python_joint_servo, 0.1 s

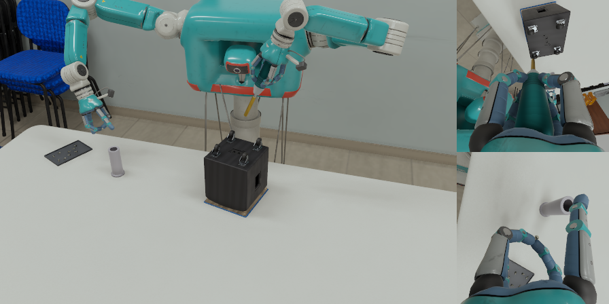R joints 20 107 -54 113 -52 38 -156, 328 -460 889, 20 41 -89, 86 -51 -4, 0, tips 0 -5 111, 80 0 120, 0 6 111, -76 0 122. L joints 91 58 -57 109 -63 85 92, 390 114 1153, -6 -36 -93, 95 27 -16, 27, tips 0 20 122, 20 0 122, 0 -20 122, -21 0 122. Torso joints 461. Base. Camera 1589 264 1693, -82 -17 -55, -20 98 -1
right.servo_j([0.353, 1.861, -0.937, 1.969, -0.916, 0.659, -2.724])
right.gripper.move(0.000)
right.move_thumb(0.000, -0.005, 0.111)
right.move_index(0.080, 0.000, 0.120)
right.move_middle(0.000, 0.006, 0.111)
right.move_ring(-0.076, 0.000, 0.122)
left.servo_j([1.597, 1.014, -0.995, 1.896, -1.104, 1.487, 1.608])
left.gripper.move(0.027)
left.move_thumb(0.000, 0.020, 0.122)
left.move_index(0.020, 0.000, 0.122)
left.move_middle(0.000, -0.020, 0.122)
left.move_ring(-0.021, 0.000, 0.122)
torso.move(0.461)
base.move(0.000, 0.000, 0.000)

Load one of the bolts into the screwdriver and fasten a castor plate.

right.servo_j([0.358, 1.809, -0.915, 2.027, -0.895, 0.595, -2.733])
right.move_thumb(0.000, 0.002, 0.105)
right.move_index(0.084, 0.000, 0.117)
right.move_middle(0.000, -0.006, 0.102)
right.move_ring(-0.076, 0.000, 0.121)
left.servo_j([1.580, 0.919, -1.006, 1.891, -1.154, 1.381, 1.655])
left.gripper.move(0.012)
left.move_thumb(0.000, -0.009, 0.102)
left.move_index(-0.021, 0.002, 0.084)
left.move_middle(-0.003, 0.021, 0.089)
left.move_ring(0.021, 0.002, 0.084)
